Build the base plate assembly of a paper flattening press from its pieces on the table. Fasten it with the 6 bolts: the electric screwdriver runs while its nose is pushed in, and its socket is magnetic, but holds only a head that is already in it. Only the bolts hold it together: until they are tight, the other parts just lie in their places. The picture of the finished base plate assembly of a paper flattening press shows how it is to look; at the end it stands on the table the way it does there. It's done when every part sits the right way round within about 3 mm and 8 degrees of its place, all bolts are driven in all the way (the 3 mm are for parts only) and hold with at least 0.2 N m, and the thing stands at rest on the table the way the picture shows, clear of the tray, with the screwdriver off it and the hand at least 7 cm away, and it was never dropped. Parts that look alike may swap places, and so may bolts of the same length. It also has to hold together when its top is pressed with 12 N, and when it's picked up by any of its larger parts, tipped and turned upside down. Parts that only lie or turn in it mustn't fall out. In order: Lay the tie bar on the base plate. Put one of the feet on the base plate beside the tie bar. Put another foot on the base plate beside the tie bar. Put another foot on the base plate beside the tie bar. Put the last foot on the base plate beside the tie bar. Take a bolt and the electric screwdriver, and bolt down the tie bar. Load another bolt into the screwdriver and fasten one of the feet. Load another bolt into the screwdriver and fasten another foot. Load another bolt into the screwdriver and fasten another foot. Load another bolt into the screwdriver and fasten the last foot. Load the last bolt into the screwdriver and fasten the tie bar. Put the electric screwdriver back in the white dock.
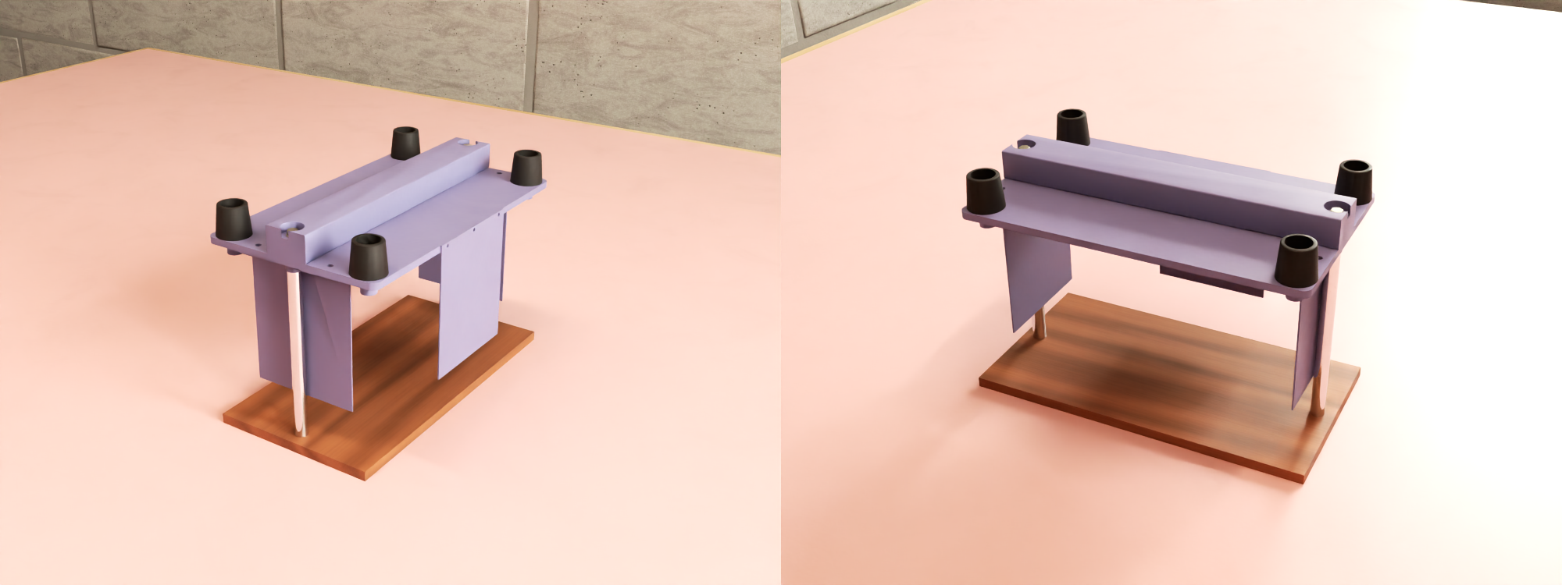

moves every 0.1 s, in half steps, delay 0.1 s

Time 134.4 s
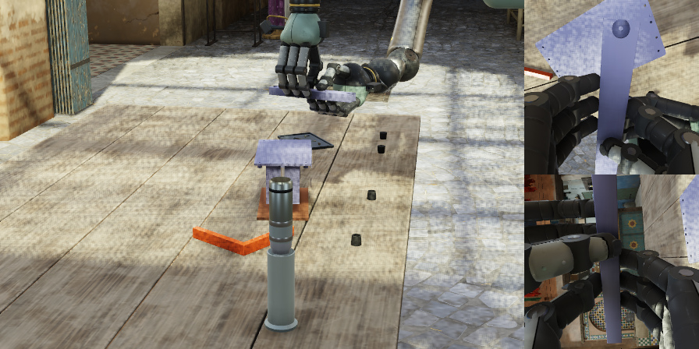C517 R525589665440501420501600501009t500485645i523513646m500512646r477512646e593542777 L516587668498600493556507582020t500520645i523483646m500482646r477482646e513476610

Lt500467482r500518493
Li500518493m500518493r500519493
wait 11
R503498497500500500500t500524489i500482492m500484493r500486494
Rt500509497i500493498m500494498r500494498
Rt500499500i500501500m500501500r500501500
hold
Lr500519492
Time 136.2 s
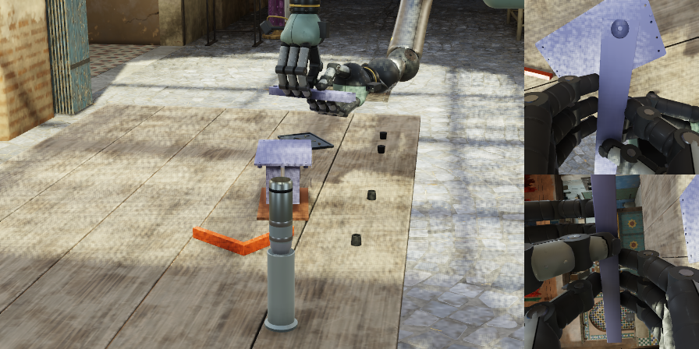C517 R525589665440501420501600501014t500484645i523515647m500515647r477514647e593542777 L516588668498600493556507582019t500519644i523483646m500482646r477482647e513476610

Rt500499499i500500499m500500499r500500499
Rt500497499i500502499m500502499r500502499
Rt500493500i500506500m500506500r500507500
Rt500490500i500510500m500511500r500512500
Rt500489500i500512500m500512500r500513500
R501500499t500491500m500509500r500509500
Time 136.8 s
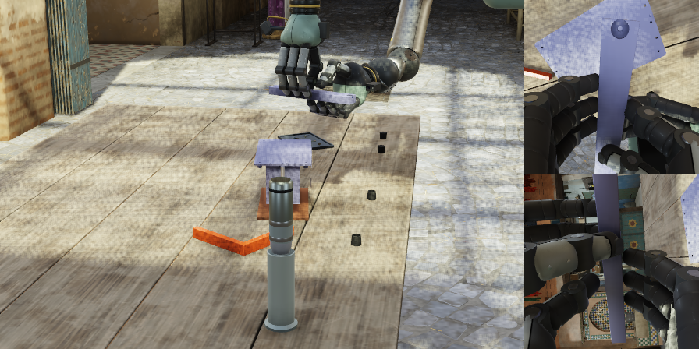C517 R525589665440501420501600501028t500477645i523522646m500522646r477523646e593542777 L516588668498600493556507582019t500519644i523483646m500482646r477482647e513477610

Ri500505500r500504500
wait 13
Lt500469483m500519492
hold
hold
hold
hold
hold
hold
hold
hold
Lr500520492
hold
hold
hold
hold
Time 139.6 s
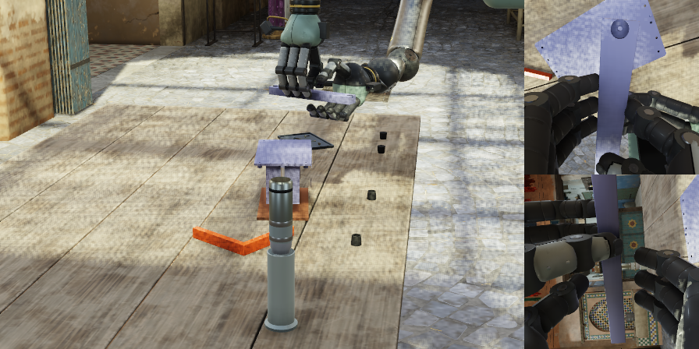C517 R525589665440501420501600501042t500469645i523529646m500529646r477529646e593542777 L516588668497600493556507582019t500519644i523483646m500483646r477482647e513477610

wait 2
Rt500494502i500508502m500505502r500509502
Rt500480505i500529503m500519504r500525503
Rt500466503i500549497m500534502r500554495
Rt500462499i500556487m500538498r500562483
Ri500545481m500527496r500541485
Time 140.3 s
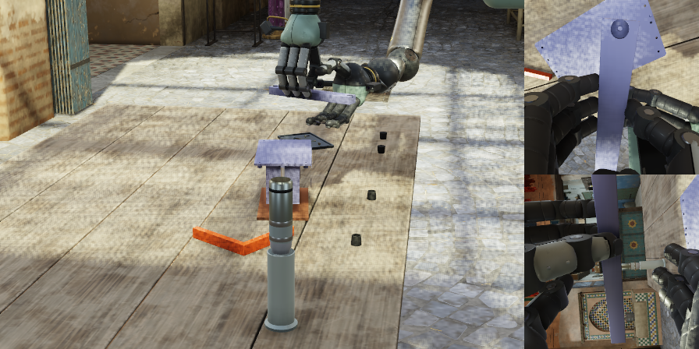C517 R525589665440501420501600501101t500441649i523575646m500560650r477578645e593542777 L516588668497600493556507582019t500519644i523483646m500483646r477482647e513477610

Rt500483496r500516491
Ri500512491r500509493
Rt500496498i500506495r500507494
Rr500507494
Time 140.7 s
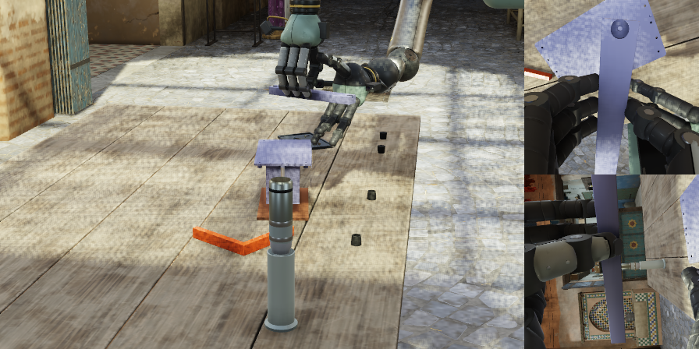C517 R525589665440501420501600501126t500426646i523602630m500573647r477600632e593542777 L516588668497600493556507582019t500519644i523483646m500483646r477482647e513477610

hold
Rr500503497
Lt500469484
hold
Rr500503497
Lr500520491
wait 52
Lr500521490
hold
hold
Lr500520491
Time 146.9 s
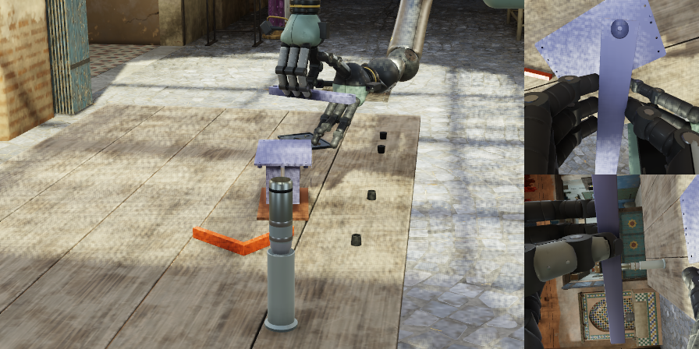C517 R525589665440501420501600501126t500425645i523601630m500573647r477600631e593542777 L516588668497600493556507582019t500519644i523483646m500483646r477483646e513477610

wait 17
L500494494
L497496492
L484494491499504499500
L466492493499510499500t500469485
R504500501500500497500 L449488499501518499500e504486501
